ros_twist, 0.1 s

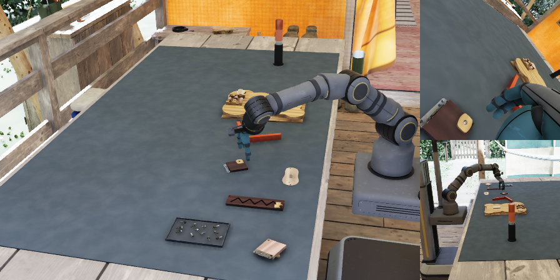R 509 239 56, 1 -3 -100, 45 -89 3, 61, tips 13 3 104, 18 76 105, 3 76 105. Base. Camera 205 1631 831, 25 -85 -46, -96 -27 -4

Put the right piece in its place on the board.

twist: {linear: {x: 0.034, y: 0.005, z: -0.065}, angular: {x: -0.01, y: 0.00, z: 0.09}}
gripper: {position: 0.061}
thumb: {thumb_x: 0.000, thumb_y: 0.000, thumb_z: 0.000}
index: {index_x: 0.000, index_y: 0.000, index_z: 0.000}
middle: {middle_x: 0.000, middle_y: 0.000, middle_z: 0.000}
cmd_vel: {linear: {x: 0.000, y: 0.000}, angular: {z: 0.00}}
